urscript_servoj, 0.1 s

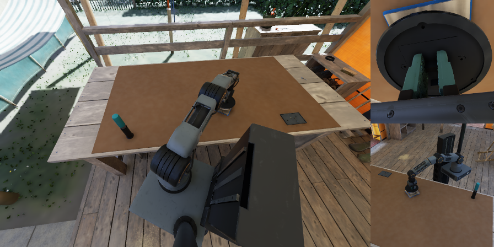R joints 100 68 46 0 66 88, -45 -617 77, 0 0 -100, -13 -99 0, 17. Torso joints 480. Base. Head -68 56. Camera -33 101 736, 21 -52 -83, -93 -38 0
servoj([1.7412, 1.1900, 0.7948, -0.0037, 1.1556, 1.5281])
rq_move(210)
set_torso([0.480])
set_base([0.000, 0.000, 0.0000])
set_head([-1.1833, 0.9769])

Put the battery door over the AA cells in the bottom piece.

servoj([1.7413, 1.1927, 0.7929, -0.0037, 1.1550, 1.5280])
rq_move(172)
set_base([0.000, 0.000, 0.0003])
